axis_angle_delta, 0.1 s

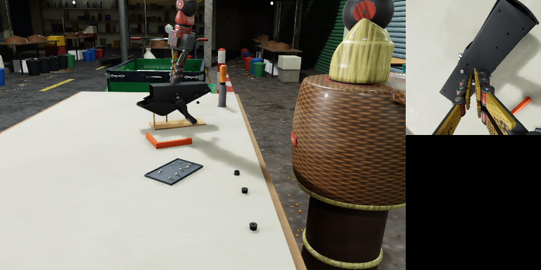R 609 -337 197, 19 -8 -98, -85 48 -20, 6. Base. Camera 467 990 400, 2 -95 -31, -100 -2 1

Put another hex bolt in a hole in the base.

position: 0.0 0.0 0.0; rotation: 0.09 0.80 0.59 0.4; gripper: 0.0
